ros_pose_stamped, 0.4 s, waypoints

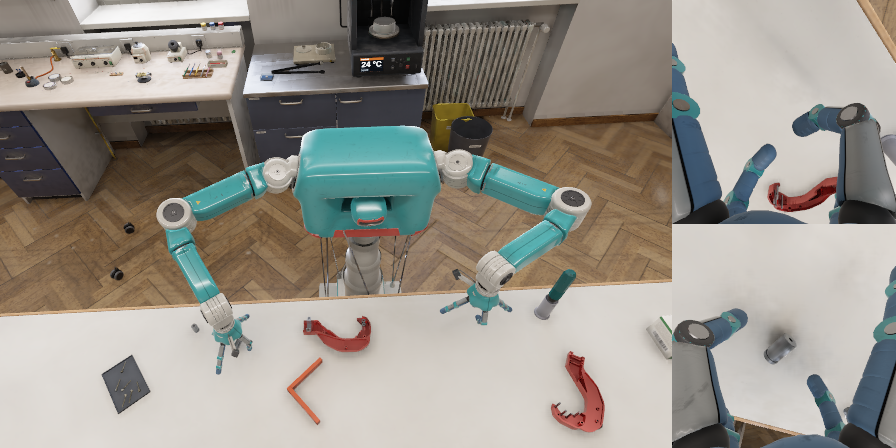R 429 -426 793, -1 0 -100, -31 -95 0, 78, tips 0 -49 123, 96 0 108, 0 42 121, -93 0 112. L 406 298 910, 0 0 -100, -100 -1 0, 25, tips 0 19 111, 97 0 108, 0 -19 111, -94 0 111. Base. Camera 962 -74 1930, -67 -2 -74, 1 100 -4
right_pose: {position: {x: 0.4288, y: -0.4262, z: 0.7929}, orientation: {x: 0.988, y: -0.155, z: -0.003, w: 0.001}}
right_gripper: {position: 0.0776}
right_thumb: {thumb_x: 0.0000, thumb_y: -0.0494, thumb_z: 0.1233}
right_index: {index_x: 0.0959, index_y: 0.0000, index_z: 0.1084}
right_middle: {middle_x: 0.0000, middle_y: 0.0415, middle_z: 0.1213}
right_ring: {ring_x: -0.0927, ring_y: 0.0000, ring_z: 0.1116}
left_pose: {position: {x: 0.4060, y: 0.2977, z: 0.9102}, orientation: {x: -0.709, y: 0.705, z: -0.001, w: 0.001}}
left_gripper: {position: 0.0245}
left_thumb: {thumb_x: 0.0000, thumb_y: 0.0189, thumb_z: 0.1111}
left_index: {index_x: 0.0967, index_y: 0.0000, index_z: 0.1081}
left_middle: {middle_x: 0.0000, middle_y: -0.0190, middle_z: 0.1112}
left_ring: {ring_x: -0.0937, ring_y: 0.0000, ring_z: 0.1108}
base: {forward: 0.0000, left: 0.0000, turn_left: 0.000}

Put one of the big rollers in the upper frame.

right_pose: {position: {x: 0.4294, y: -0.4274, z: 0.7720}, orientation: {x: 0.988, y: -0.155, z: -0.002, w: 0.001}}
right_gripper: {position: 0.0480}
right_thumb: {thumb_x: 0.0000, thumb_y: -0.0353, thumb_z: 0.1165}
right_index: {index_x: 0.0953, index_y: 0.0000, index_z: 0.1088}
right_middle: {middle_x: 0.0000, middle_y: 0.0234, middle_z: 0.1110}
right_ring: {ring_x: -0.0960, ring_y: 0.0000, ring_z: 0.1083}
left_pose: {position: {x: 0.4059, y: 0.2975, z: 0.9103}, orientation: {x: -0.709, y: 0.705, z: -0.001, w: 0.001}}
left_gripper: {position: 0.0242}
left_thumb: {thumb_x: 0.0000, thumb_y: 0.0191, thumb_z: 0.1108}
left_index: {index_x: 0.0969, index_y: 0.0000, index_z: 0.1084}
left_middle: {middle_x: 0.0000, middle_y: -0.0190, middle_z: 0.1110}
left_ring: {ring_x: -0.0967, ring_y: 0.0000, ring_z: 0.1079}
